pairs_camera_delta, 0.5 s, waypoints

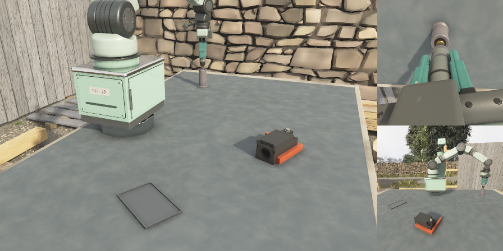R 70 -350 1587, 2 92 40, -15 40 -90, 31. Camera 476, -1 -92 -40

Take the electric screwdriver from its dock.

position x=+0 y=-56 z=-24 rotation rx=-0.5 ry=-0.8 rz=+0.2 grip=-10
